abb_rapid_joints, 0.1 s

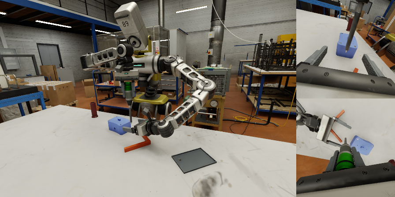R joints 96 -4 -81 82 -86 99 -119, 380 102 237, 1 0 -100, 44 -90 0, 35. L joints 52 52 -83 83 -24 66 -112, 383 113 74, -24 -95 -20, -97 24 0, 100. Torso joints 372. Base. Camera 934 491 406, -86 -44 -28, -44 90 -5
T_ROB_R: MoveAbsJ [95.7,-4.2,-81.0,82.0,-85.9,99.2,-119.4], vmax, fine, tool0;
T_ROB_R: g_MoveTo 34.6;
T_ROB_L: MoveAbsJ [52.3,51.6,-83.0,83.2,-23.9,66.1,-112.1], vmax, fine, tool0;
T_ROB_L: g_MoveTo 99.9;
Set_torso [371.9];
Set_base [0.0,0.0,0.0];

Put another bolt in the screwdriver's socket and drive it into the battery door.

T_ROB_R: MoveAbsJ [96.5,-3.7,-80.2,82.4,-85.1,100.0,-118.7], vmax, fine, tool0;
T_ROB_R: g_MoveTo 24.5;
T_ROB_L: MoveAbsJ [52.3,51.5,-83.0,83.6,-24.0,65.7,-111.9], vmax, fine, tool0;
